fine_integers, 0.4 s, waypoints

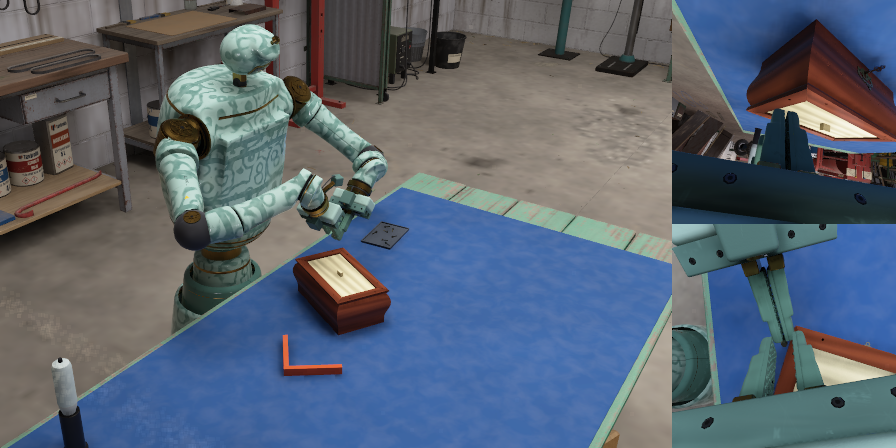R 448 -56 158, 0 59 -81, 100 0 0, 18. L 447 -31 134, -1 -73 -69, 100 0 -1, 2. Base. Camera 1428 -1550 1087, -48 75 -45, 83 55 2
44789,-5568,15758,-18648,-18595,-6045,1832,44721,-3072,13408,17432,17460,-7561,157,0,0,0

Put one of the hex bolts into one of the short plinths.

44725,-5142,15149,-18656,-18600,-6055,1832,44727,-3071,13412,17432,17457,-7562,0,5,1,2
